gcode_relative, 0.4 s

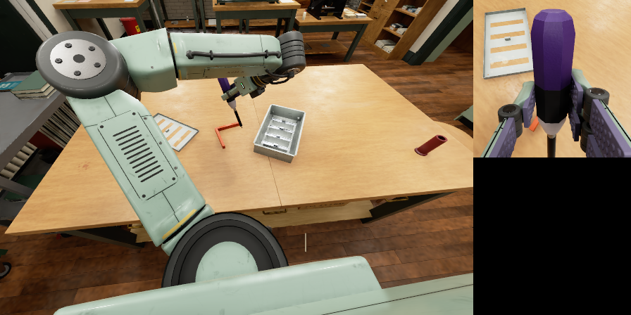R 735 -55 1020, 55 50 -67, 67 -74 0, 30. Base. Head -8 54. Camera 229 -10 1337, 58 -8 -81, -14 -99 0

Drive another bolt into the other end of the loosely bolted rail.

G91 G1 X10.3 Y-112.1 Z3.6 A6.1 B-7.0 C-15.5 S0.0
